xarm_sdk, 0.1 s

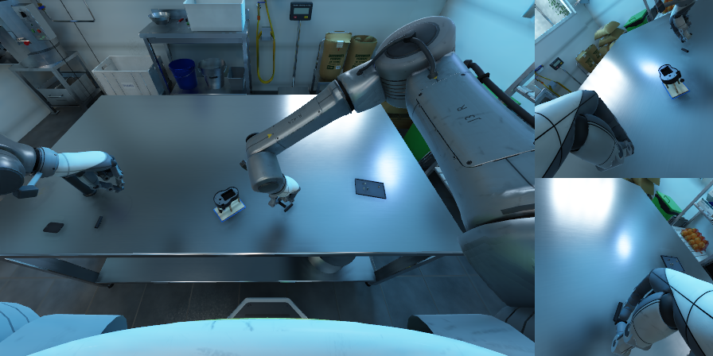R 476 -36 82, -11 15 -98, 60 -78 -19, 0, tips 18 41 122, 20 60 123, 7 49 68, -11 46 60. L 452 425 203, 0 0 -100, -77 64 0, 0, tips 18 -47 132, 18 -54 135, 7 -49 67, -11 -47 60. Base. Head 0 52. Camera 130 3 662, 61 0 -79, 0 -100 0
right.set_servo_cartesian([476.3, -35.8, 82.5, -169.3, -0.3, 37.9])
right.set_gripper_position(0)
right.move_thumb(18.1, 40.9, 122.3)
right.move_index(19.9, 59.9, 123.1)
right.move_middle(6.9, 48.8, 68.0)
right.move_ring(-10.7, 46.4, 60.1)
left.set_servo_cartesian([452.0, 424.9, 203.1, -180.0, 0.0, -129.7])
left.set_gripper_position(0)
left.move_thumb(18.2, -47.4, 132.4)
left.move_index(18.2, -54.4, 134.6)
left.move_middle(6.7, -48.6, 67.4)
left.move_ring(-10.9, -46.9, 60.3)
base.move(0.0, 0.0, 0.0)
head.move(0.0, 52.0)

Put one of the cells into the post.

right.set_servo_cartesian([477.7, -18.1, 89.9, -166.7, -2.6, 46.8])
right.move_thumb(19.0, 47.2, 119.6)
right.move_index(20.5, 54.5, 120.7)
right.move_middle(6.9, 48.9, 68.0)
right.move_ring(-10.7, 46.4, 60.0)
left.set_servo_cartesian([451.9, 425.0, 203.0, -180.0, 0.0, -129.7])
left.move_thumb(22.8, -81.4, 112.7)
left.move_index(26.4, -19.1, 111.2)
left.move_middle(6.7, -48.7, 67.3)
left.move_ring(-10.9, -47.0, 60.3)
base.move(-0.1, -0.2, 0.0)
